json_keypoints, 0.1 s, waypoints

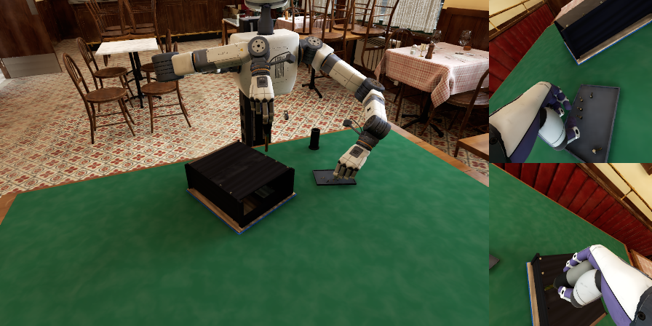R 530 -174 1032, -2 2 -100, 96 -28 -2, 26, tips 18 22 124, 24 63 126, 6 63 125, -10 43 56, -22 42 51. L 621 88 782, -10 -15 -98, -44 89 -9, 6, tips 18 -32 106, 18 -62 108, 7 -44 74, -10 -40 66, -21 -40 59. Base. Camera 1361 -492 1441, -80 22 -55, 29 96 -4
{"right": {"points": [532.3, -176.7, 1151.7, 508.3, -167.4, 1032.3, 552.3, -180.1, 1031.3], "thumb": [17.9, 22.5, 124.1], "index": [24.0, 63.4, 126.0], "middle": [6.2, 63.2, 125.0], "ring": [-10.1, 43.4, 56.0], "little": [-21.9, 42.0, 50.5]}, "left": {"points": [633.0, 105.8, 899.6, 615.5, 99.7, 780.3, 626.9, 76.6, 782.7], "thumb": [17.6, -32.1, 106.0], "index": [18.1, -62.4, 107.9], "middle": [6.6, -43.7, 74.2], "ring": [-9.7, -40.1, 66.0], "little": [-21.2, -39.5, 59.0]}, "base": [0.0, 0.0, 0.000]}

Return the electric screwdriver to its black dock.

{"right": {"points": [533.0, -177.0, 1154.6, 515.8, -170.2, 1035.1, 545.0, -178.9, 1034.3], "thumb": [19.2, 46.0, 117.1], "index": [21.5, 49.5, 121.5], "middle": [5.9, 52.3, 119.9], "ring": [-9.8, 43.6, 55.5], "little": [-21.0, 40.4, 51.9]}, "left": {"points": [632.9, 105.7, 899.3, 615.5, 99.5, 780.1, 626.8, 76.6, 782.4], "thumb": [17.6, -32.9, 106.1], "index": [18.1, -62.2, 107.9], "middle": [5.8, -43.4, 73.6], "ring": [-9.7, -40.2, 65.6], "little": [-21.1, -39.5, 59.1]}, "base": [0.0, -0.4, 0.000]}
